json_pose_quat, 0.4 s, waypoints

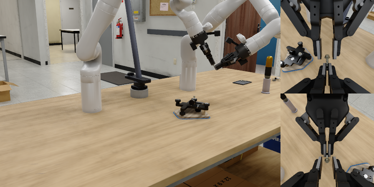R 341 175 990, 29 42 -86, 72 -69 -9, 22. L 369 209 961, -60 -55 -58, -72 69 8, 4. Camera 1216 -934 1189, -76 59 -26, 61 79 0
{"right": {"position": [0.341, 0.175, 0.990], "rotation": [0.141, -0.891, -0.369, -0.223], "gripper": 0.022}, "left": {"position": [0.369, 0.209, 0.961], "rotation": [0.436, 0.364, -0.810, 0.143], "gripper": 0.004}}

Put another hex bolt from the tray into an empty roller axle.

{"right": {"position": [0.341, 0.176, 0.987], "rotation": [0.141, -0.891, -0.369, -0.224]}, "left": {"gripper": 0.000}}
